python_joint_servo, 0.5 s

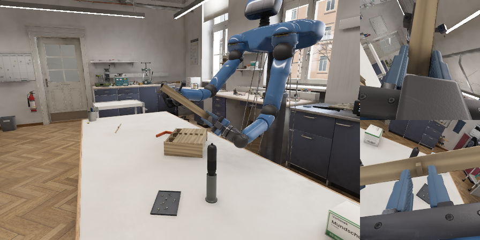R joints -12 43 56 81 -71 65, 692 132 338, 14 99 -10, 81 -6 58, 26. L joints 18 14 65 121 -83 -39, 589 185 257, 47 -74 48, -56 18 81, 36. Torso joints 687. Base. Camera 1172 1149 501, -40 -89 -23, -91 41 -2
right.servo_j([-0.215, 0.749, 0.969, 1.414, -1.232, 1.137])
right.gripper.move(0.026)
left.servo_j([0.322, 0.238, 1.140, 2.115, -1.456, -0.678])
left.gripper.move(0.036)
torso.move(0.687)
base.move(0.000, 0.000, 0.000)

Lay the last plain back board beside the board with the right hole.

right.servo_j([-0.251, 0.773, 0.907, 1.427, -1.186, 1.100])
left.servo_j([0.322, 0.238, 1.139, 2.116, -1.457, -0.679])
left.gripper.move(0.000)
